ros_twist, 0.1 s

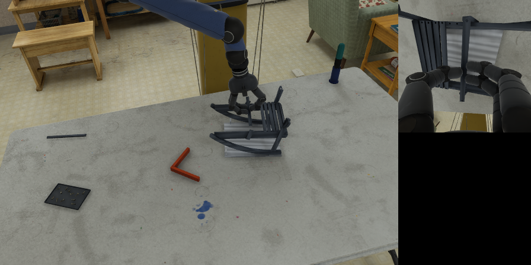R 809 -139 160, 5 18 -98, -25 -95 -19, 5, tips 0 -16 159, 15 12 160, -15 12 160. Base. Camera 1864 -512 1038, -74 11 -66, 21 97 -7

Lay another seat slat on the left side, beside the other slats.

twist: {linear: {x: 0.022, y: 0.094, z: -0.042}, angular: {x: 0.19, y: -0.04, z: 0.01}}
gripper: {position: 0.000}
thumb: {thumb_x: 0.000, thumb_y: 0.000, thumb_z: 0.000}
index: {index_x: 0.000, index_y: 0.000, index_z: 0.000}
middle: {middle_x: 0.000, middle_y: 0.000, middle_z: 0.000}
cmd_vel: {linear: {x: 0.000, y: 0.000}, angular: {z: 0.00}}
